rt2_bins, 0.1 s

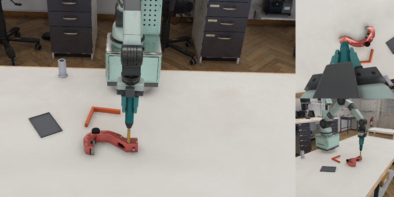R 503 -18 216, 0 -1 -100, -7 -100 0, 32. Camera 1730 -39 1091, -83 6 -56, 4 100 5

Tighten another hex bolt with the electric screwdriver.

0 128 128 128 128 128 128 255
